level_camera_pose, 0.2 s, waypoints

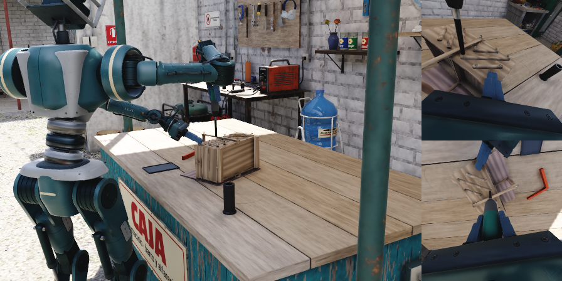R 9 267 1811, 14 99 9, -56 1 83, 32. L -61 431 1747, 86 47 -19, -22 1 -98, 0. Base. Camera 599, -1 24 97, 100 3 0
R502567703514599509444501583032 L485608687586547481478501402000 B500500500

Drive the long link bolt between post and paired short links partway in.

R503564703514599509444500583000 L485608687586547480477501403000
